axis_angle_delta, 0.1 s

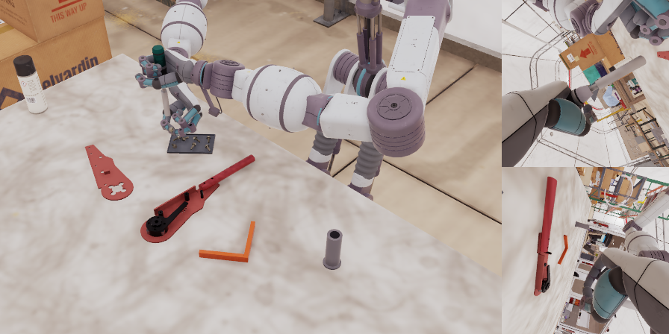R 584 -210 941, 92 25 -31, -24 97 7, 0, tips 25 50 132, 27 68 135, 9 56 79. L 658 -232 1164, 88 -48 0, 48 87 -9, 0, tips 47 -76 128, 30 -50 81, 8 -50 80. Base. Camera 1337 900 1970, -52 -54 -66, -70 71 -3

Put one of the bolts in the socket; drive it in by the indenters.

right position: 0.8 0.6 0.8; rotation: -0.05 -0.65 0.76 7.9; gripper: 0.0; thumb: 0.3 1.6 -0.9; index: 0.3 -1.7 -1.0; middle: 0.0 0.0 0.0
left position: 0.0 0.1 -1.2; rotation: 0.29 0.95 0.13 0.4; thumb: -0.1 -0.3 -0.1; index: 0.1 -0.9 -0.9; middle: 0.0 -0.5 -0.4
base: 0.0 0.0 0.0
